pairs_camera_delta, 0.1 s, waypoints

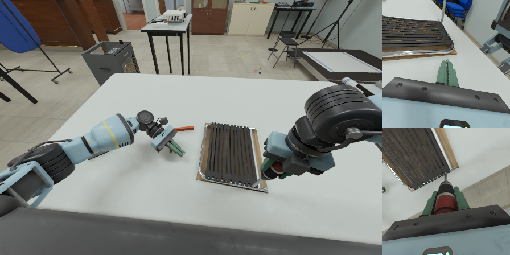R 227 120 354, -2 68 74, 91 32 -27, 37. L -42 109 540, 76 65 -3, -56 63 -54, 2. Base. Head 5 50. Camera 529, 0 -65 -76

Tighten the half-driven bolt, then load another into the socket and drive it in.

R: position x=+0 y=-1 z=-1 rotation rx=+0.1 ry=+0.0 rz=+0.0 grip=-12 | L: position x=-1 y=+0 z=+0 rotation rx=+0.2 ry=+0.0 rz=-0.1 grip=-2 | base forward=+0 left=+0 turn_left=+0.0 | head pan=-0.9 tilt=-0.1
